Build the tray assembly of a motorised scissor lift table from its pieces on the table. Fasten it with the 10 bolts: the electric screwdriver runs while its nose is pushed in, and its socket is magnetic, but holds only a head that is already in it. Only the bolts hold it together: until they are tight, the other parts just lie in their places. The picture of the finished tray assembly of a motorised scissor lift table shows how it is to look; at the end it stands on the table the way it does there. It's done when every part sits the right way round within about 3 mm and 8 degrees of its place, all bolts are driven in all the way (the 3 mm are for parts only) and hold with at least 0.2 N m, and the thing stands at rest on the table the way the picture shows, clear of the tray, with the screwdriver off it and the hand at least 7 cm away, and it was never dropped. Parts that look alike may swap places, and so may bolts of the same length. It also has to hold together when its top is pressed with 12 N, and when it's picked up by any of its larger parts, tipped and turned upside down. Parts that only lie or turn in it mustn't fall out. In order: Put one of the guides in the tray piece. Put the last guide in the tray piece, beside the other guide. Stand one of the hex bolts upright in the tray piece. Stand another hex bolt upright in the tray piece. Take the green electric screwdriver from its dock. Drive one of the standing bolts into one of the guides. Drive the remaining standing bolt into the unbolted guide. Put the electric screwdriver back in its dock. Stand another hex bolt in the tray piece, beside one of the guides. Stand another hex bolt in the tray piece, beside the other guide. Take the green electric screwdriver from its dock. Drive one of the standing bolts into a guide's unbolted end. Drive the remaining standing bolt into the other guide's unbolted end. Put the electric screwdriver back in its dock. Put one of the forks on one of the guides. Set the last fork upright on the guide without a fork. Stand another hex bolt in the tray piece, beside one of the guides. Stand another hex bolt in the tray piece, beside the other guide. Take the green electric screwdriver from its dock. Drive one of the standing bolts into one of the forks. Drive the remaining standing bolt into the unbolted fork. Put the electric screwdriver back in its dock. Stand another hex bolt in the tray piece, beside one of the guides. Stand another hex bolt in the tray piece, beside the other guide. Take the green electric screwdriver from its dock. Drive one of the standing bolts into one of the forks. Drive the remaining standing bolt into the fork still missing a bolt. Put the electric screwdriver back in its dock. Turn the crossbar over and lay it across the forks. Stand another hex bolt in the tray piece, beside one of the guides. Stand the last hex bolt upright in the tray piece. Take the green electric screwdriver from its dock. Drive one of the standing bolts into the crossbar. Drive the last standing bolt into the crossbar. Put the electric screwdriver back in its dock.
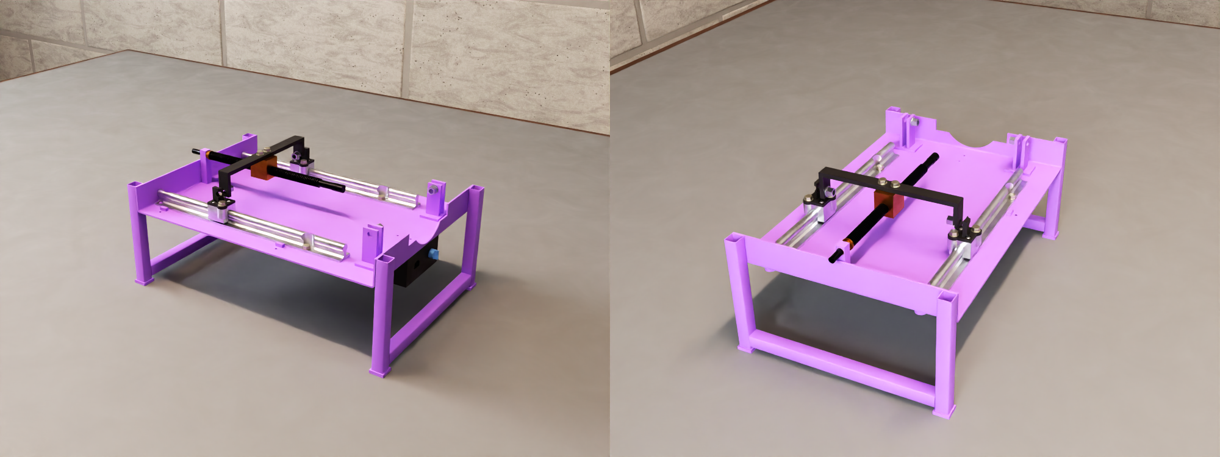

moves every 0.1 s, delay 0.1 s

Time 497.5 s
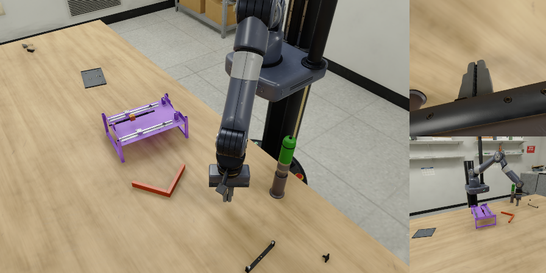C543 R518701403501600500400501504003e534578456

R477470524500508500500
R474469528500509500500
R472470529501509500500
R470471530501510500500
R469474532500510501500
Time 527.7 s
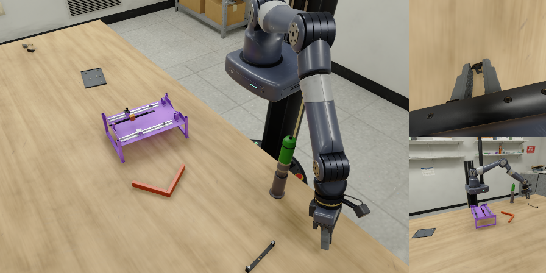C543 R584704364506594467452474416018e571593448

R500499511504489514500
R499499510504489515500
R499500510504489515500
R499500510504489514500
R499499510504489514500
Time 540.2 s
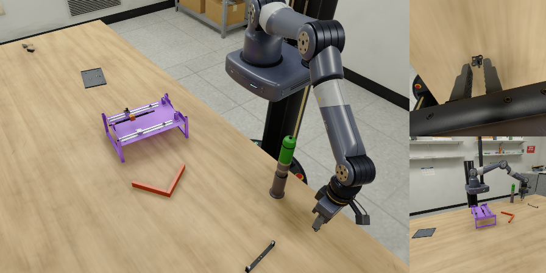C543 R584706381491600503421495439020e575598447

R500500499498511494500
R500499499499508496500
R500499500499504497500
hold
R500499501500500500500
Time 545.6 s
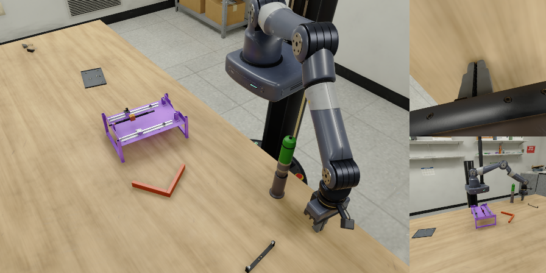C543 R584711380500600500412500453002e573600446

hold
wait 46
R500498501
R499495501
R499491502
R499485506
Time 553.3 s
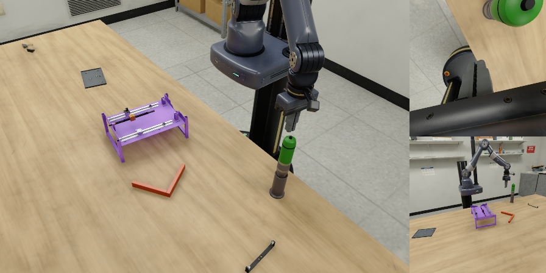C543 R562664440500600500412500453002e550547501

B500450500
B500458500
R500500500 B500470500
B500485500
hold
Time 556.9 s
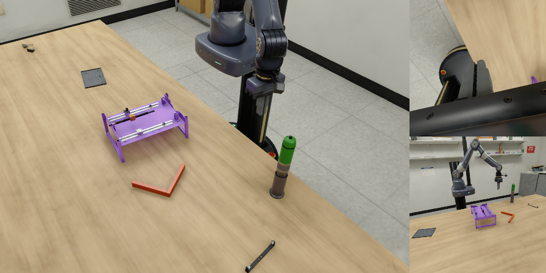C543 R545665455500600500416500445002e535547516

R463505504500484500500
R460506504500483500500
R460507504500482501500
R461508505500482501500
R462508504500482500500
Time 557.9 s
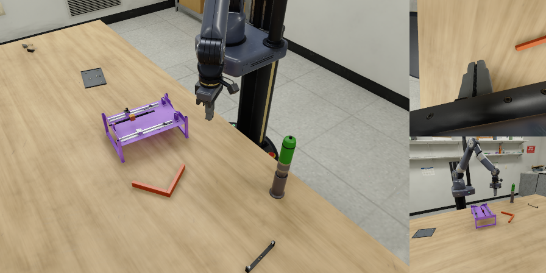C543 R503673459500600500468500405002e513551513

R463506503500483500500
R462507503500483500500
R462507503500482501500
R462506503500482501500
R463506503500482500500
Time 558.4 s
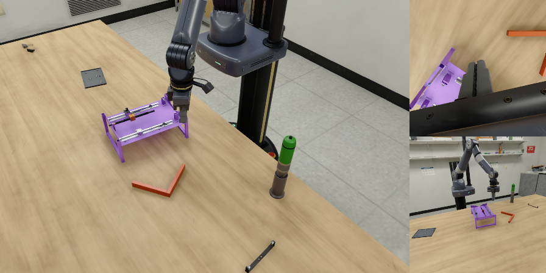C543 R482677461500600501502501400002e501555512

R462507503500482500500
R462507503500482501500
R461507504500482501500
R461507504500483500500
R463507505500484500500
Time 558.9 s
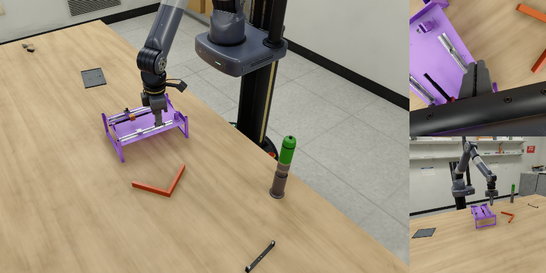C543 R461682462500600501536501407002e489562512

R469505504499486501500
R479503503499490501500
R489501502500494500500
R496500502
hold
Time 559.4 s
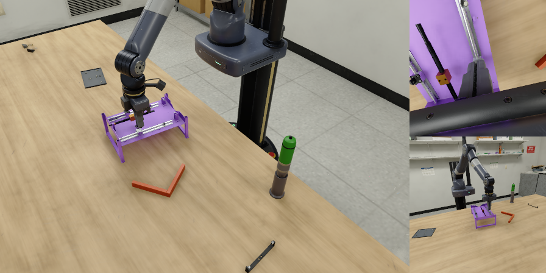C543 R449684464500600501553501415002e483566513

hold
hold
hold
hold
hold
hold
hold
hold
hold
hold
hold
R500499501
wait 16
R501500501
R501502500
R501504500500499499500
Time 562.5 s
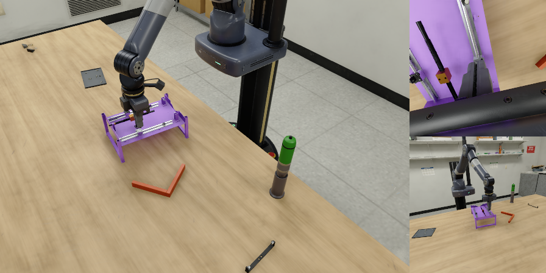C543 R449685464500600501553501415002e483567513

R501504501
R501504501
R501503501499500500500
R501502501
R500502502
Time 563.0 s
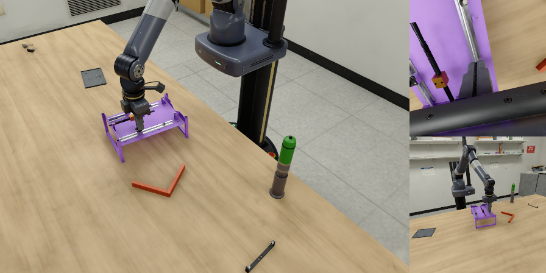C543 R449687463501600500554500416002e482568512

R500502501
hold
R500499501
hold
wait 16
R500499502500500500514
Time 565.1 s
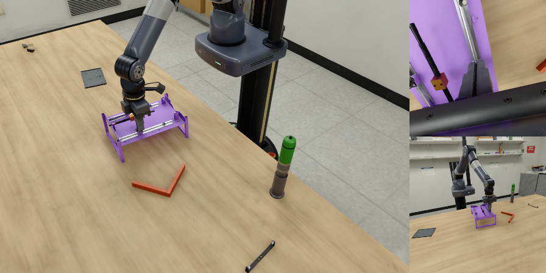C543 R449688463501600500554500416002e482568512

R500499501500500500512
R500499501
hold
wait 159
R500498501
R500496501
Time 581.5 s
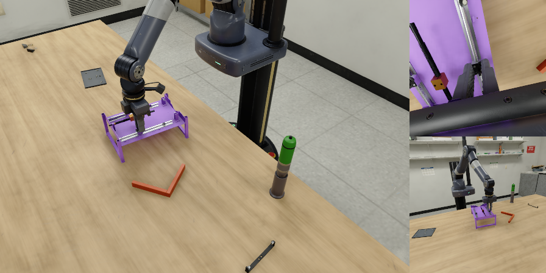C543 R449688463501600500554500416014e482568512

R500493501
R500488501
R499484502500501500504
R497486506500504500500
R495489511500508500500
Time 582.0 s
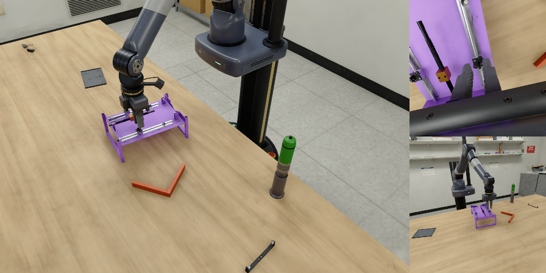C543 R448682464501600500551500414018e483565514

R492492514500512500500
R489494517500515500500
R488493519500517500500
R488493520500518500500
R488494521500518500500
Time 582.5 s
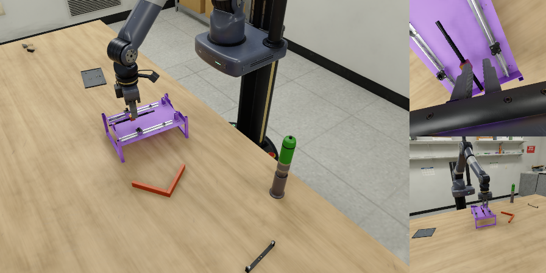C543 R443678473501600500525500403018e481560520

R487494521500518500500
R488494521500518500500
R487494522501518500500
R487494522501518500500
R487495522500519500500
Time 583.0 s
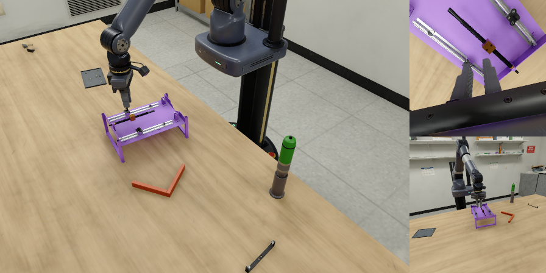C543 R435675484501600500490500401018e478557527

R487497522500518500500
R488498521500518500500
R488498520500519500500
R487499521501519500500
R486501521501518500500
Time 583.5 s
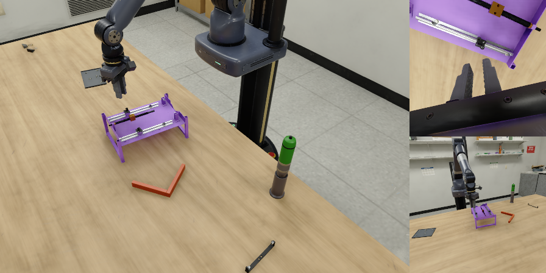C543 R428674496501600500455501411018e474555533

R486502521500518501500
R487502521500518501500
R487503521500518500500
R487504521500518500500
R486504520500519500500
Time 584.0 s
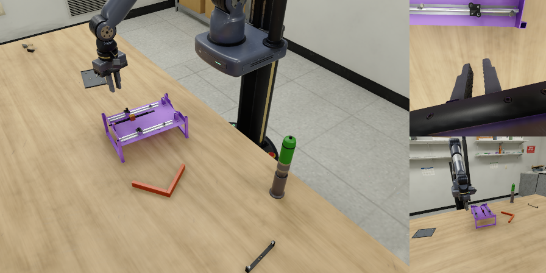C543 R421676507501600500427500431018e469556538

R487503520501519500500
R487503520501518500500
R487504521500518500500
R488504521500518500500
R488503521500518500500
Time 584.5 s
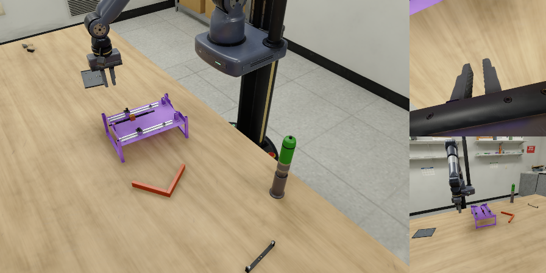C543 R413679518501600500408501461018e464558544

R488503521500519501500
R487504521500519501500
R488504521500518500500
R488504521500518500500
R488504521500518500500
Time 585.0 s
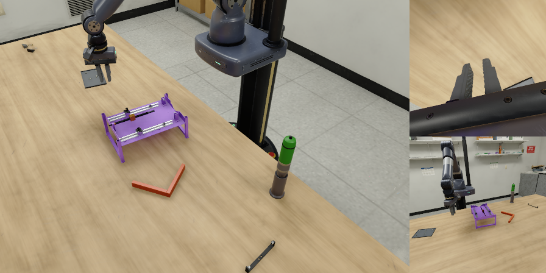C543 R406681529501600500400501496018e460560550

R487504520500518500500
R487504520500519500500
R488505520501519500500
R488505520501518500500
R488505520500518500500
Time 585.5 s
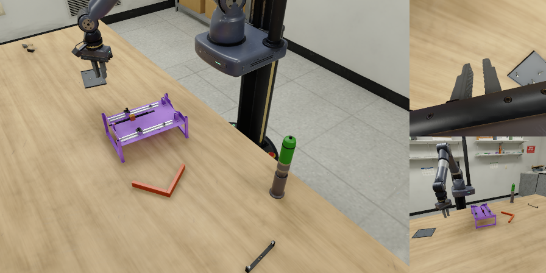C543 R399684540501600500405501531018e455564555

R488505521500518501500
R488507520500518501500
R487508520500519500500
R487510521500519500500
R487510520500518500500
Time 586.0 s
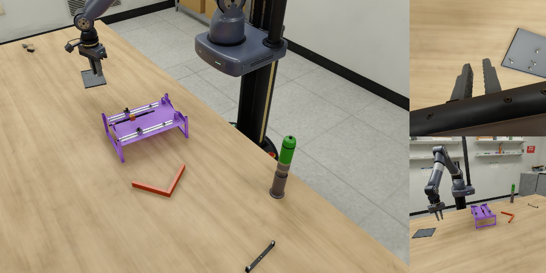C543 R392689551501600500422501562018e450569562

R487511520500518500500
R486511521501518501500
R488512521501518501500
R488513520500519500500
R488514520500519500500
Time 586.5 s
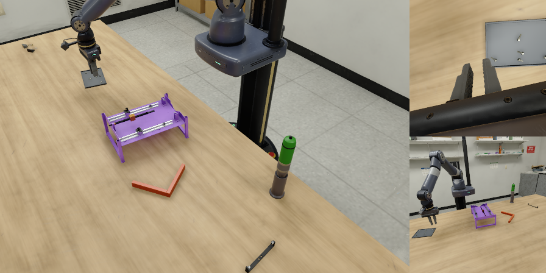C543 R385696562501600500448501586018e445578568

R488515521500518500500
R489515521500518501500
R488515521500518501500
R488514520500518500500
R489513518500516500500
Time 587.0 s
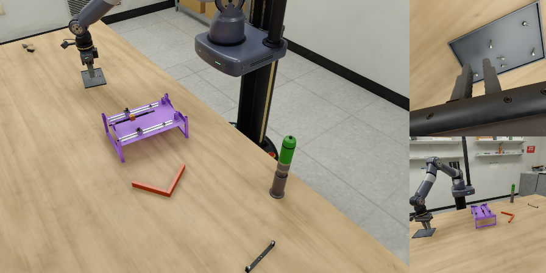C543 R378704574501600500481500598018e440589575

R492509512500511501500
R496505507500507501500
hold
R501500501
hold
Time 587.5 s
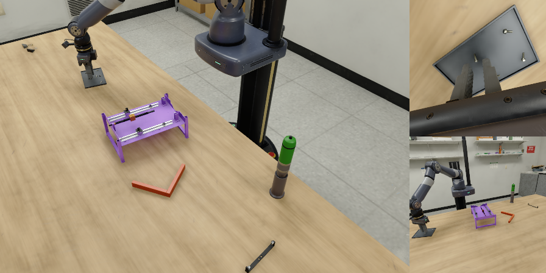C543 R375707578500600500493500600018e439593577

hold
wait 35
R501500500500501500500
R501502500500502500493
R501504500500503500500
R501505500500504500500
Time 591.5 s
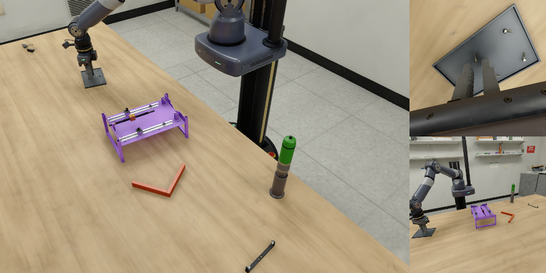C543 R375709578501600500496500600011e439594577

R501505500500503500500
R501504500
R501503500
hold
R500500500
